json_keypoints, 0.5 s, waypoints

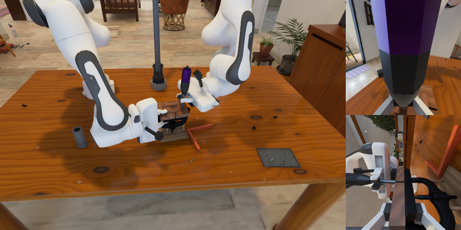R 468 19 133, -40 91 -1, 1 0 -100, 34. L 439 92 206, 40 -92 0, -91 -40 5, 10. Camera 1118 3 669, -78 6 -63, 7 100 1
{"right": {"points": [516.5, -90.8, 134.1, 467.9, 19.1, 160.3, 468.3, 18.9, 106.6]}, "left": {"points": [390.3, 201.3, 206.0, 424.8, 85.4, 206.6, 452.6, 97.6, 205.0]}}

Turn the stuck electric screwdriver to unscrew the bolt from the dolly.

{"right": {"points": [518.3, -93.6, 133.7, 470.1, 16.2, 144.1, 470.0, 16.3, 124.1]}, "left": {"points": [388.2, 202.4, 206.9, 413.5, 82.4, 207.0, 459.6, 102.7, 204.2]}}
